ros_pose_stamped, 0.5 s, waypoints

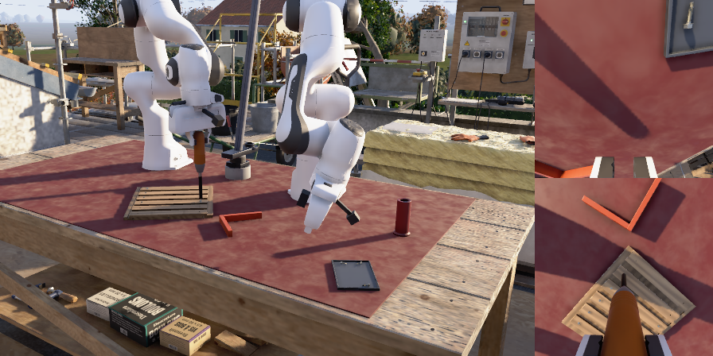R 391 142 992, 2 7 -100, 99 -17 0, 34. L 485 584 839, 12 -32 -94, 93 38 -1, 16. Camera 1626 1195 1341, -80 -52 -28, -55 84 1
right_pose: {position: {x: 0.3914, y: 0.1417, z: 0.9918}, orientation: {x: -0.764, y: -0.644, z: -0.028, w: 0.021}}
right_gripper: {position: 0.0344}
left_pose: {position: {x: 0.4851, y: 0.5838, z: 0.8395}, orientation: {x: 0.550, y: 0.817, z: -0.099, w: 0.140}}
left_gripper: {position: 0.0157}

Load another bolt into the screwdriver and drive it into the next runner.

right_pose: {position: {x: 0.3914, y: 0.1418, z: 0.9929}, orientation: {x: -0.764, y: -0.644, z: -0.028, w: 0.021}}
right_gripper: {position: 0.0248}
left_pose: {position: {x: 0.4945, y: 0.6887, z: 0.8070}, orientation: {x: 0.484, y: 0.875, z: 0.000, w: 0.002}}
